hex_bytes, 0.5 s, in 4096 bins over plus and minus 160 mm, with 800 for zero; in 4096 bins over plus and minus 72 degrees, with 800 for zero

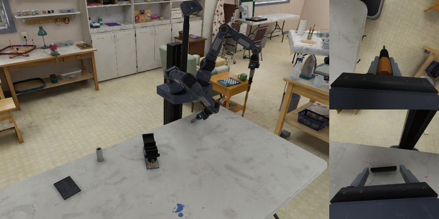R 263 1050 1701, -55 70 46, 64 0 77, 86. L 757 778 1973, 0 100 1, 63 0 78, 28. Base. Camera 1081, 1 50 87, 100 -1 0

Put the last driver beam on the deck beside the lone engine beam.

7A27F185E8087FD80636E800800800800800800FFF800800800
